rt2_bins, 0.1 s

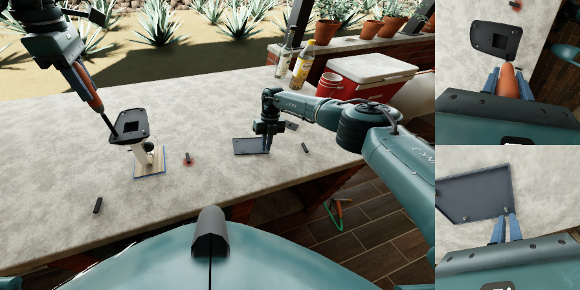R 560 -216 31, -28 -2 -96, 7 -100 0, 10. L 474 290 339, 1 -1 -100, -97 -24 0, 34. Base. Camera 109 -3 533, 68 -2 -73, -3 -100 0

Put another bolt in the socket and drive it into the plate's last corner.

0 128 128 128 128 128 128 232 128 128 128 128 128 128 255 128 128 128
